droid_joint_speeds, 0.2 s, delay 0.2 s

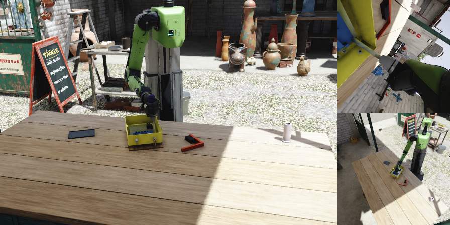R joints 2 18 90 -8 -72, 607 -326 956, 77 -64 -8, 63 77 -6, 0, tips 37 65 102, 20 34 72, 6 33 71, -9 29 67. Torso joints 793. Base. Camera 2179 -751 1590, -88 30 -37, 34 94 -3

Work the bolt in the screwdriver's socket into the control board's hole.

[0.00, 0.00, 0.00, 0.00, 0.00, 1.00, 0.000, 0.000, 0.000, 0.000, 0.000, 0.000, 0.000, 0.000, 0.000, 0.000, 0.000, 0.000, 0.000, 0.000, 0.000, 0.00]
